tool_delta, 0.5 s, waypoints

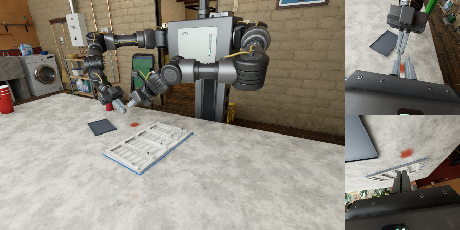R -239 311 788, 62 66 -42, 61 -7 79, 2. L -189 271 765, -68 57 46, 56 0 83, 11. Base. Camera 388, -1 40 92, 100 3 0

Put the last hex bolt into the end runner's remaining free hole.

R485510508498487488498 L501501509500501500500 B500500500
